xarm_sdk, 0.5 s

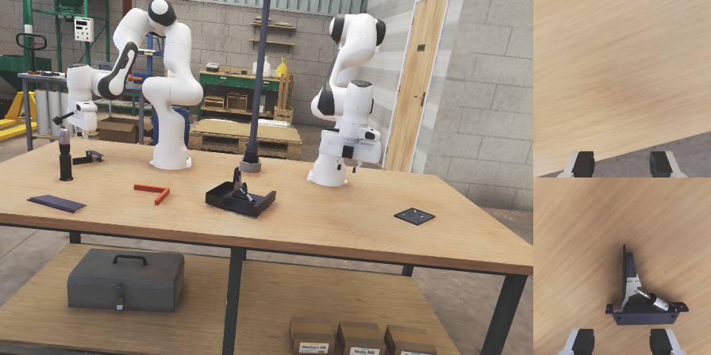R 166 -709 127, -1 1 -100, -66 -75 0, 42. L 500 338 191, 0 0 -100, 35 94 0, 42. Camera 1781 46 527, -95 2 -30, -1 99 10
right.set_servo_cartesian([166.3, -708.7, 126.8, -179.9, 0.9, -41.7])
right.set_gripper_position(448)
left.set_servo_cartesian([500.3, 337.8, 191.2, 179.8, 0.2, 159.8])
left.set_gripper_position(447)

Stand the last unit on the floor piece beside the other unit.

right.set_servo_cartesian([152.9, -713.7, 123.5, -180.1, 1.0, -42.0])
left.set_servo_cartesian([500.3, 337.9, 191.2, 179.8, 0.2, 159.8])
